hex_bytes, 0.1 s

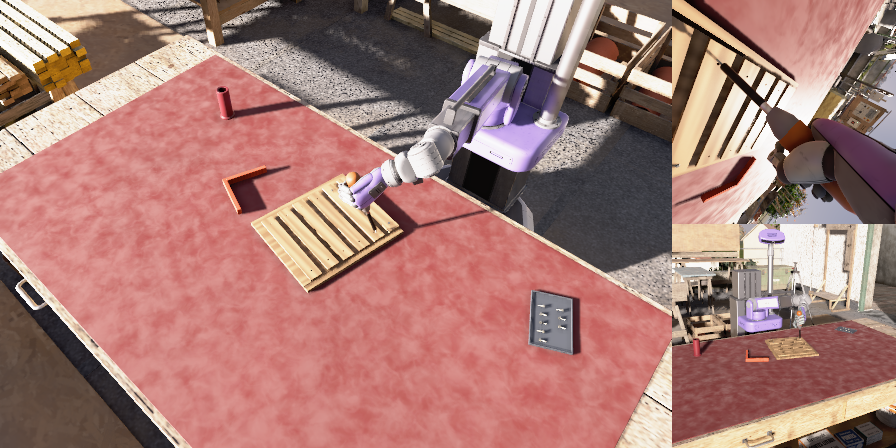R 6 939 880, -74 33 58, -44 41 -80, 0, tips 36 65 102, 19 31 73, 5 29 74, -8 26 69, -20 27 70. Base. Camera 1092, 0 77 63, 100 0 0

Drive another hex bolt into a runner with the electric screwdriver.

809806805800800800FFF800800800800800800800800800800800800800800800800800800
